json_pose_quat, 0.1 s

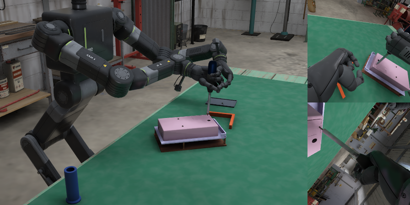R 612 69 229, 70 -70 -14, 68 71 -16, 0, tips 16 44 122, 23 53 124, 6 52 123, -10 37 75, -23 36 73. L 545 258 171, -20 -77 -61, -98 13 16, 2, tips 17 -34 106, 18 -60 108, 7 -43 74, -10 -40 66, -21 -39 59. Base. Camera 1081 -1256 719, -46 81 -37, 87 49 -1
{"right": {"position": [0.612, 0.069, 0.229], "rotation": [0.585, 0.229, 0.718, -0.301], "gripper": 0.000, "thumb": [0.016, 0.044, 0.122], "index": [0.023, 0.053, 0.124], "middle": [0.006, 0.052, 0.123], "ring": [-0.010, 0.037, 0.075], "little": [-0.023, 0.036, 0.073]}, "left": {"position": [0.545, 0.258, 0.171], "rotation": [0.376, 0.616, -0.651, 0.234], "gripper": 0.002, "thumb": [0.017, -0.034, 0.106], "index": [0.018, -0.060, 0.108], "middle": [0.007, -0.043, 0.074], "ring": [-0.010, -0.040, 0.066], "little": [-0.021, -0.039, 0.059]}, "base": [0.000, 0.000, 0.000]}

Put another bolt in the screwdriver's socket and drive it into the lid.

{"right": {"position": [0.611, 0.070, 0.234], "rotation": [0.584, 0.231, 0.719, -0.299], "thumb": [0.016, 0.046, 0.121], "index": [0.023, 0.050, 0.123], "ring": [-0.010, 0.040, 0.065], "little": [-0.021, 0.039, 0.059]}, "left": {"position": [0.545, 0.258, 0.172], "gripper": 0.003, "thumb": [0.017, -0.033, 0.106]}}
